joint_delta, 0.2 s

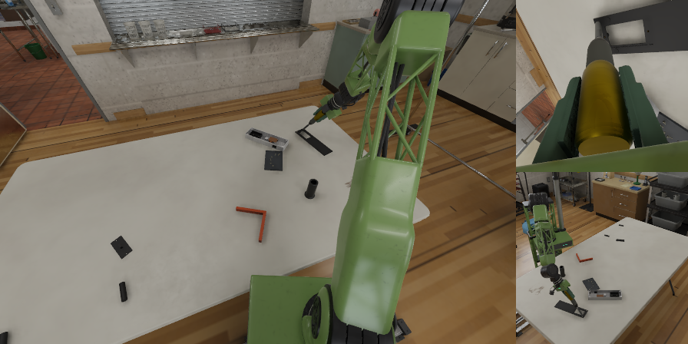R joints 13 44 97 58 34 -4, 975 -94 146, 40 40 -83, -72 -43 -55, 34. Torso joints 587. Base. Head 2 48. Camera 19 197 747, 67 2 -74, 3 -100 0

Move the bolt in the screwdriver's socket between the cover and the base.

R500499500499501501466 B500500500
